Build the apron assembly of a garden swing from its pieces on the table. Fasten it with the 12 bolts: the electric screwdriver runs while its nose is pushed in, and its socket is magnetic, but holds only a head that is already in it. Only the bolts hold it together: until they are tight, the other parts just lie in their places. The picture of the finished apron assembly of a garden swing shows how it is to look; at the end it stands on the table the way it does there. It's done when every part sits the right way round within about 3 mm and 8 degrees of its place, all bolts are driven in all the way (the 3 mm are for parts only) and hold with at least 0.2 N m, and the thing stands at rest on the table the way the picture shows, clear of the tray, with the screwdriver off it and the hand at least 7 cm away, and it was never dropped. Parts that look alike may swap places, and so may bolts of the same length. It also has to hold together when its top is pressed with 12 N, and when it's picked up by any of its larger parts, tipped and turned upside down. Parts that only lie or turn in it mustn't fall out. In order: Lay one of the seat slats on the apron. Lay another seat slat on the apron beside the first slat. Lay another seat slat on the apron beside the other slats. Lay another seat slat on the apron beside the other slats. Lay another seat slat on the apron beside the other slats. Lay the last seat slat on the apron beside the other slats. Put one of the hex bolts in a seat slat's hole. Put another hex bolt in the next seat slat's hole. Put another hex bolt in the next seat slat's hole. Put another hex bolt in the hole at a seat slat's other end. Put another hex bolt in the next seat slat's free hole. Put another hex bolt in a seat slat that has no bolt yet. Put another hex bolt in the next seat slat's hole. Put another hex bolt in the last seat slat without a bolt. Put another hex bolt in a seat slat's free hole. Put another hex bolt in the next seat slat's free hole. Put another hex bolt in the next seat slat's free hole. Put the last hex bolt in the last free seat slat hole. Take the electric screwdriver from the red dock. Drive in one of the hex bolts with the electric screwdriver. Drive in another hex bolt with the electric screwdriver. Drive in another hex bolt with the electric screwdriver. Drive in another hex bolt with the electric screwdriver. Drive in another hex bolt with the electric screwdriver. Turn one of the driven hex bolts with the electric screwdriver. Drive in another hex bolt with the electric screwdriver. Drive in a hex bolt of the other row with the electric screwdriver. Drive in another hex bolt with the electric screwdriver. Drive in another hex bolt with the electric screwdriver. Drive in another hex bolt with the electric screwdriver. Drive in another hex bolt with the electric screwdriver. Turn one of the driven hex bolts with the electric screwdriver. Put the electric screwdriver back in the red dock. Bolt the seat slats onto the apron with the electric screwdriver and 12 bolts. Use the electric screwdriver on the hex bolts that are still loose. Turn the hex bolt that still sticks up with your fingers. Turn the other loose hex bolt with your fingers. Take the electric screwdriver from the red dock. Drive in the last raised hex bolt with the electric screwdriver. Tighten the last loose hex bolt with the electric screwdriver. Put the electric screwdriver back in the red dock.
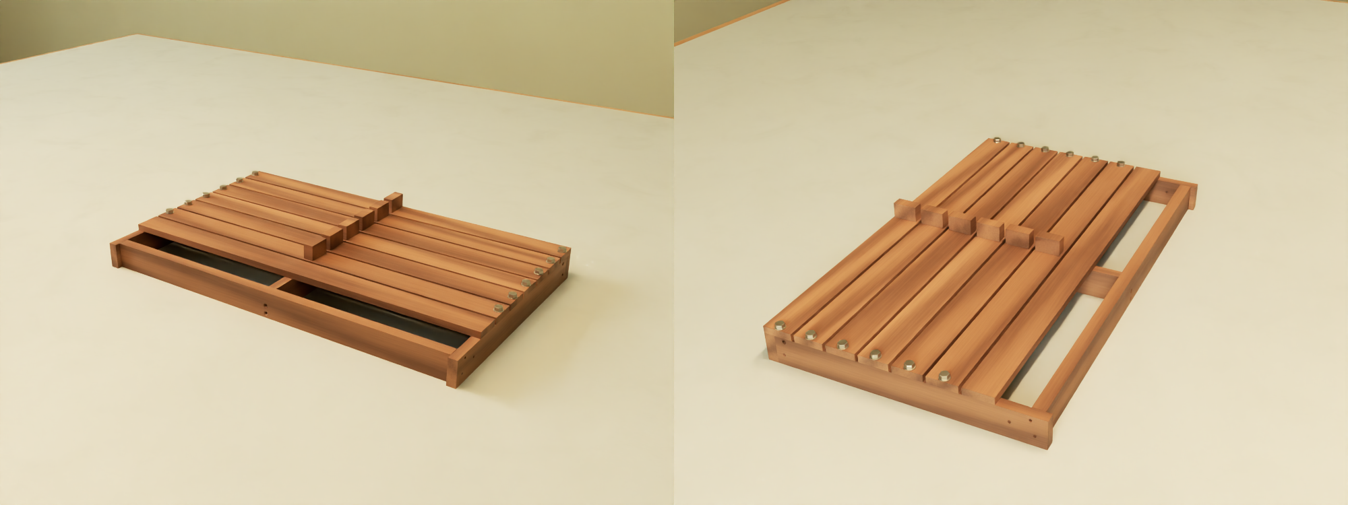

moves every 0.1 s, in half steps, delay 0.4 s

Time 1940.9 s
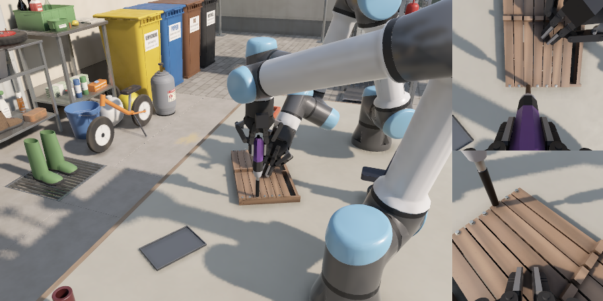C528 R530662518459578454425500566010 L521626487500600500600500508027

hold
hold
hold
hold
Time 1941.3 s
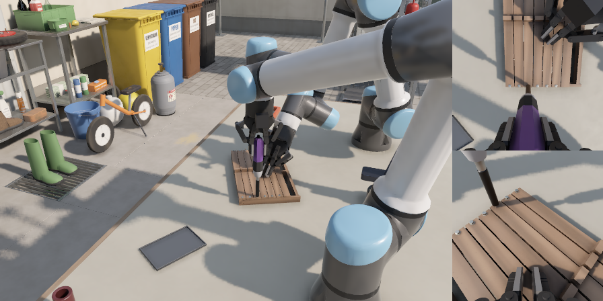C528 R530662518459578454425500566010 L521626487500600500600500508027

hold
hold
hold
hold
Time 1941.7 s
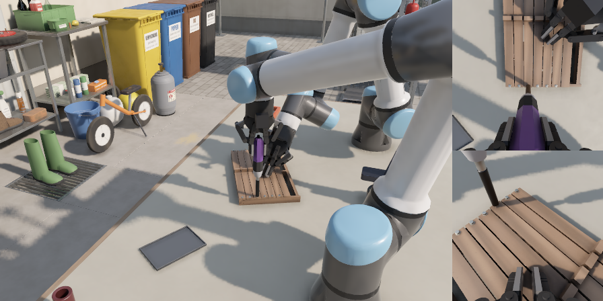C528 R530662518459578454425500566010 L521626487500600500600500508027

hold
hold
hold
hold
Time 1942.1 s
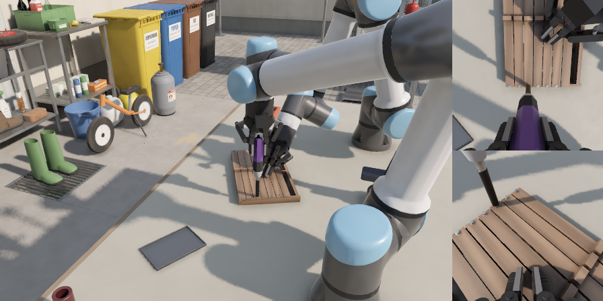C528 R530662518459578454425500566010 L521626487500600500600500508027

hold
hold
hold
hold
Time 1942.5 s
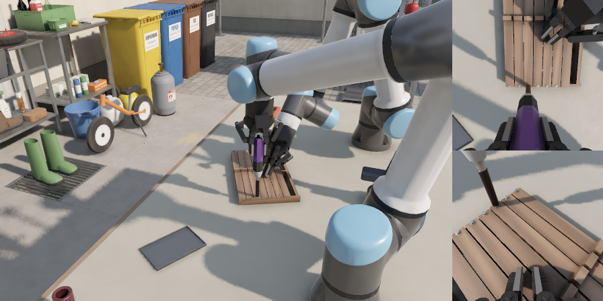C528 R530662518459578454425500566010 L521626487500600500600500508027

hold
hold
hold
L500506500500502500500
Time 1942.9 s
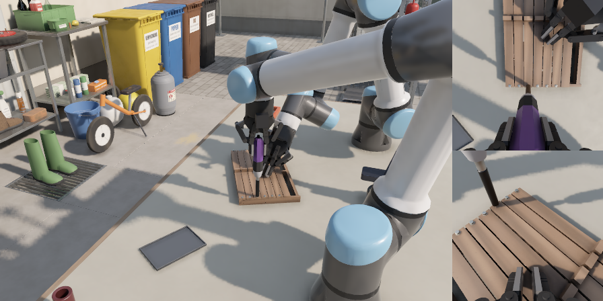C528 R530662518459578454425500566010 L521626487500600500600500508027

L500508500500506500500
L500510500500508500500
L500508500500510500500
L500508500500510500500
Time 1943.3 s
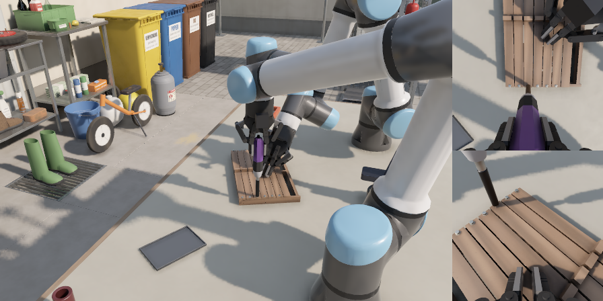C528 R530662518459578454425500566010 L521626487500600500600500508027

L500508500500510500500
L500498500500500500500
hold
hold
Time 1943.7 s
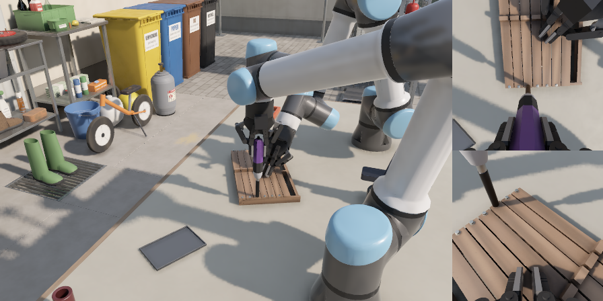C528 R530662518459578454425500566010 L521627487500600500600500503027

hold
hold
hold
hold
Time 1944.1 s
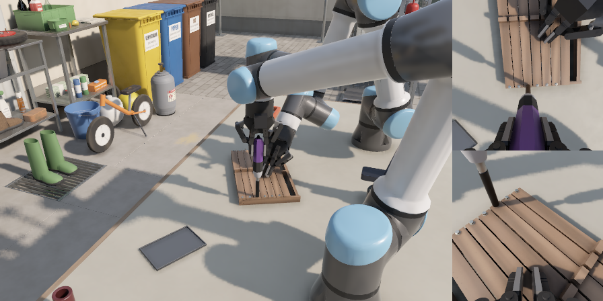C528 R530662518459578454425500566010 L521627487500600500600500502027

hold
hold
hold
hold
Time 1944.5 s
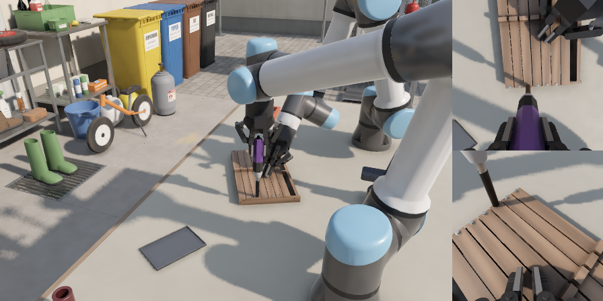C528 R530662518459578454425500566010 L521627487500600500600500502027

hold
hold
hold
hold
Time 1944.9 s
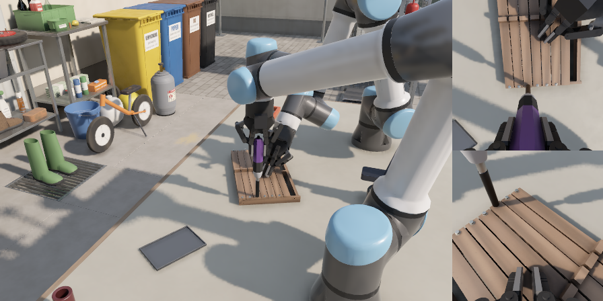C528 R530662518459578454425500566010 L521627487500600500600500502027

hold
hold
hold
hold
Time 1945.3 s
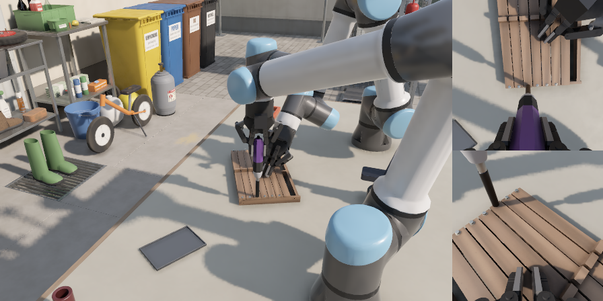C528 R530662518459578454425500566010 L521627487500600500600500502027

hold
hold
hold
hold
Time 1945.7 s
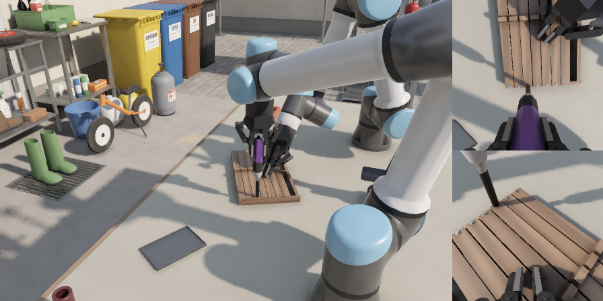C528 R530662518459578454425500566010 L521627487500600500600500502027

hold
hold
hold
hold
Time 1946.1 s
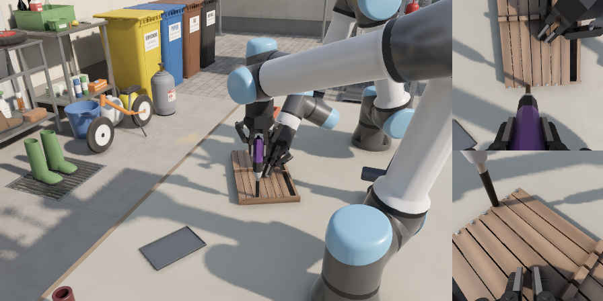C528 R530662518459578454425500566010 L521627487500600500600500502027

hold
hold
hold
hold
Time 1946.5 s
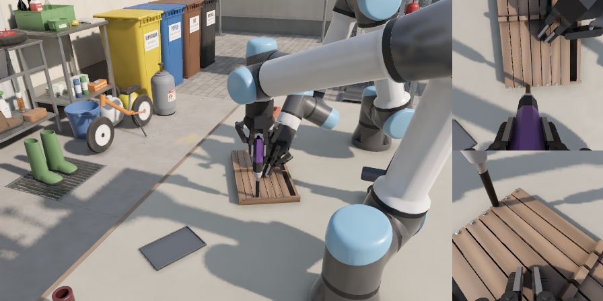C528 R530662518459578454425500566010 L521627487500600500600500502027

hold
hold
hold
hold
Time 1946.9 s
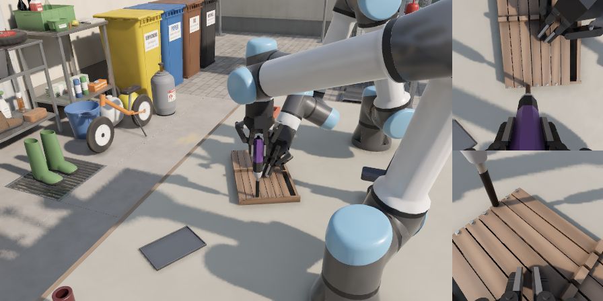C528 R530662518459578454425500566010 L521627487500600500600500502027

hold
hold
hold
hold
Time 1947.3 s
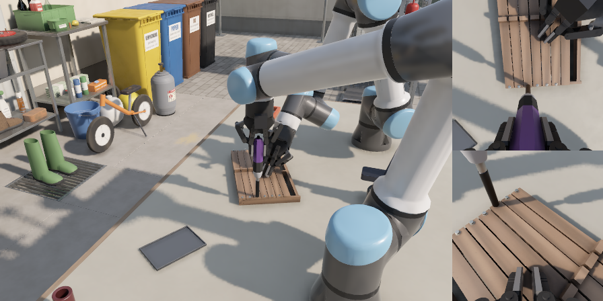C528 R530662518459578454425500566010 L521627487500600500600500502027

hold
hold
hold
hold
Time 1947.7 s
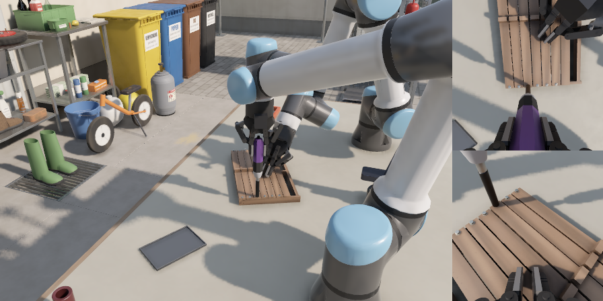C528 R530662518459578454425500566010 L521627487500600500600500502027

hold
hold
hold
hold
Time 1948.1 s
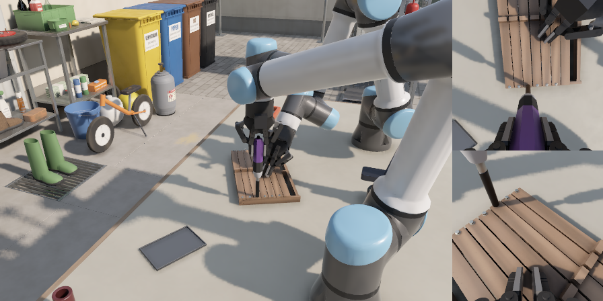C528 R530662518459578454425500566010 L521627487500600500600500502027

hold
hold
hold
hold
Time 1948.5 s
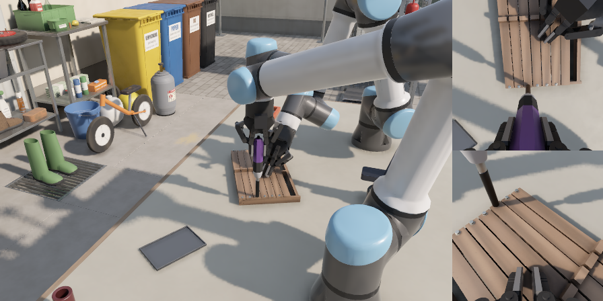C528 R530662518459578454425500566010 L521627487500600500600500502027

hold
hold
hold
hold
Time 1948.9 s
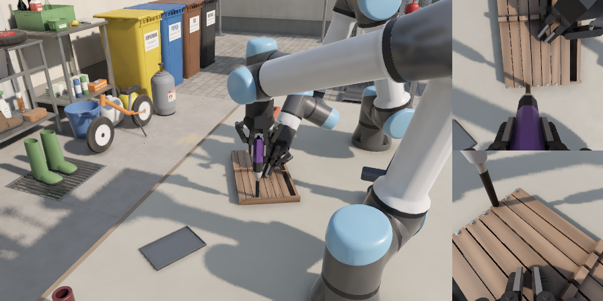C528 R530662518459578454425500566010 L521627487500600500600500502027

hold
hold
hold
hold
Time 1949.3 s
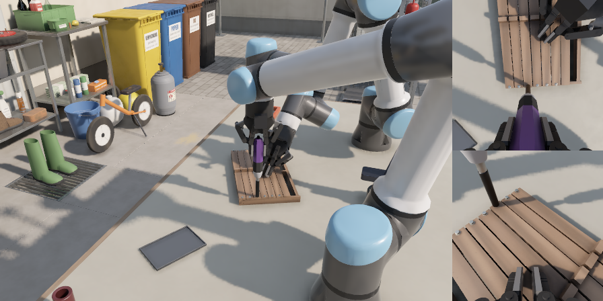C528 R530662518459578454425500566010 L521627487500600500600500502027

hold
hold
hold
hold
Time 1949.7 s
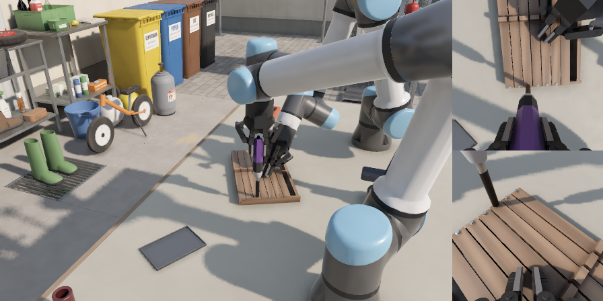C528 R530662518459578454425500566010 L521627487500600500600500502027

hold
hold
hold
hold
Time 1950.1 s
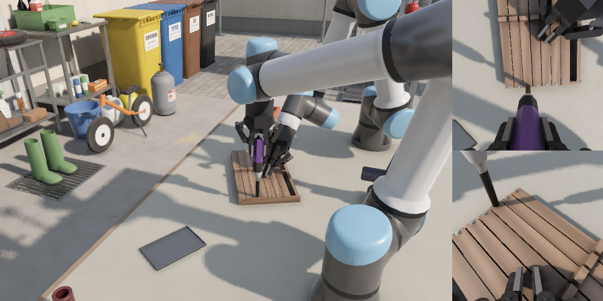C528 R530662518459578454425500566010 L521627487500600500600500502027

hold
hold
hold
hold
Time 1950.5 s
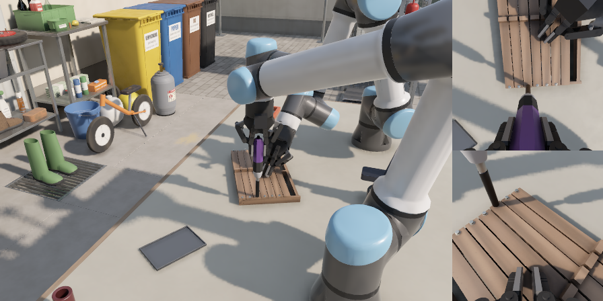C528 R530662518459578454425500566010 L521627487500600500600500502027

hold
hold
hold
hold
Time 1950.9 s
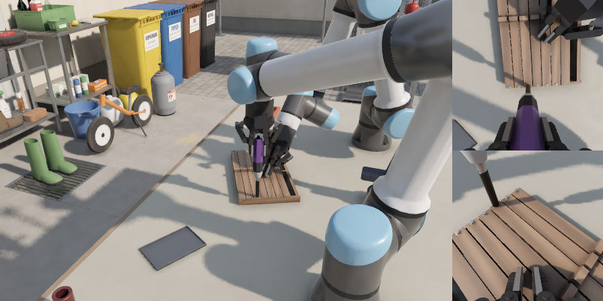C528 R530662518459578454425500566010 L521627487500600500600500502027

hold
hold
hold
hold
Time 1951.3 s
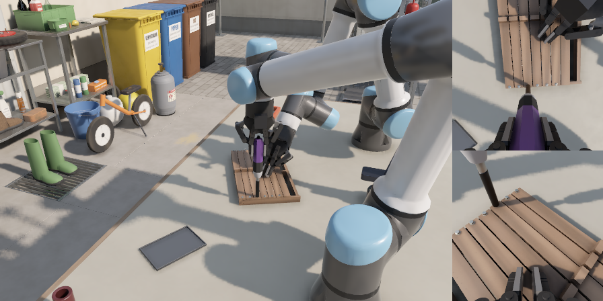C528 R530662518459578454425500566010 L521627487500600500600500502027

hold
hold
hold
hold
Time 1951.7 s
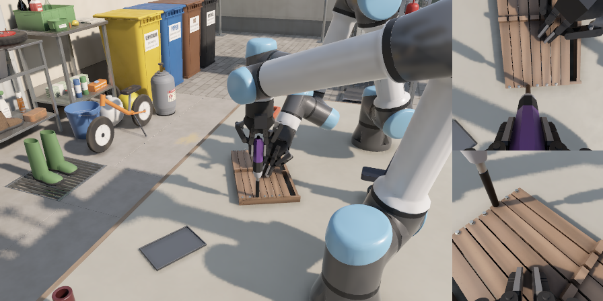C528 R530662518459578454425500566010 L521627487500600500600500502027

L500502500500530500500
L498502501500576500500
L496504502500606500500
L497504504500614500500
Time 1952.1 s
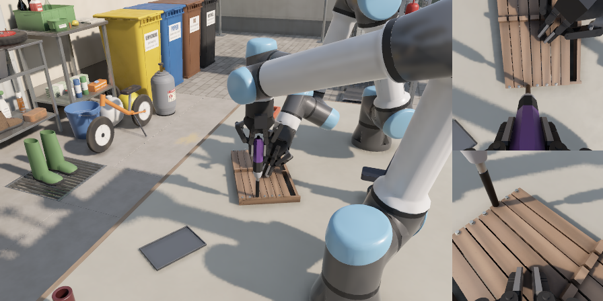C528 R530662518459578454425500566010 L521627487500600500600500502027

L499502503500588500500
L500502500500540500500
hold
hold
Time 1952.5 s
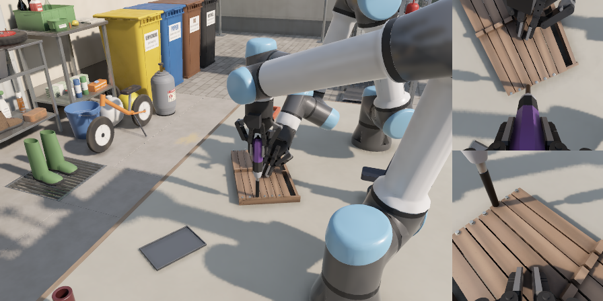C528 R530662518459578454425500566010 L521627488500600500584500446027

hold
hold
hold
hold
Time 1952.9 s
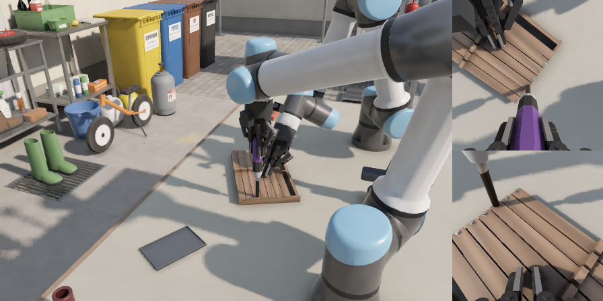C528 R530662518459578454425500566010 L521627488500600501566500425027

hold
hold
hold
hold
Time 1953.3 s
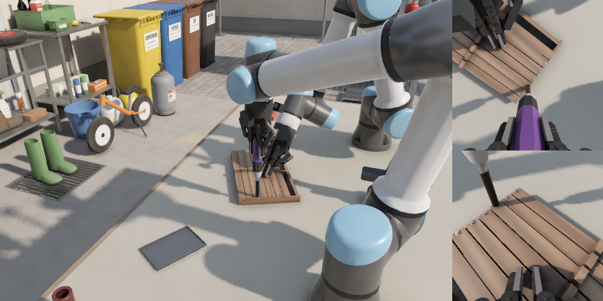C528 R530662518459578454425500566010 L521627488500600501566500425027

hold
hold
hold
hold
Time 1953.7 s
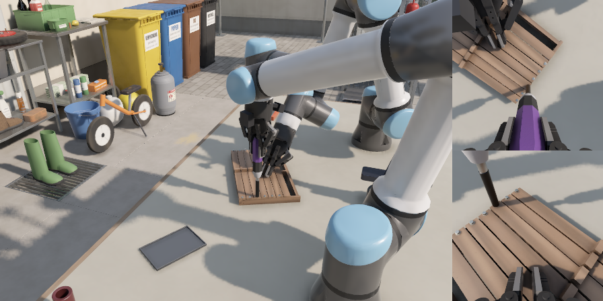C528 R530662518459578454425500566010 L521627488500600501566500425027

hold
hold
hold
hold
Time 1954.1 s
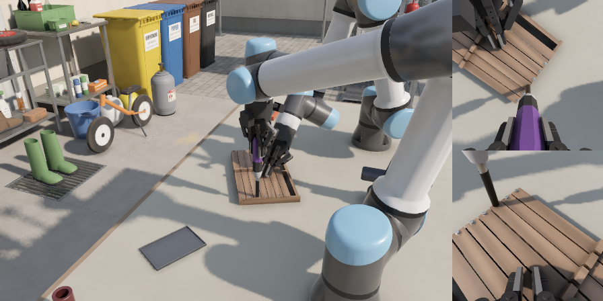C528 R530662518459578454425500566010 L521627488500600501566500425027

hold
hold
hold
hold
